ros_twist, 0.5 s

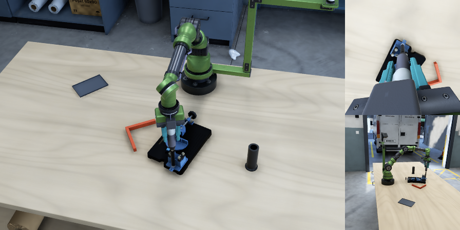R 530 19 200, 3 1 -100, 37 -93 0, 34. Camera 1487 334 1287, -68 -22 -70, -26 97 -5

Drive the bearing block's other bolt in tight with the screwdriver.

twist: {linear: {x: -0.001, y: -0.003, z: -0.003}, angular: {x: 0.00, y: 0.00, z: 0.00}}
gripper: {position: 0.000}
